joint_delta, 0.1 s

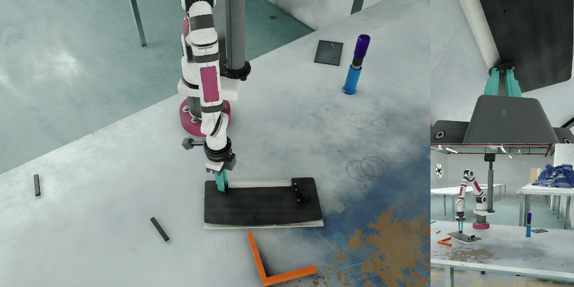R joints -22 31 132 2 18 -67, 270 115 28, 0 4 -100, 98 -21 -1, 10. Camera 812 264 857, -63 -18 -76, -21 98 -6

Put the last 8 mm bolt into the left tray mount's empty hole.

R500488501492514501500
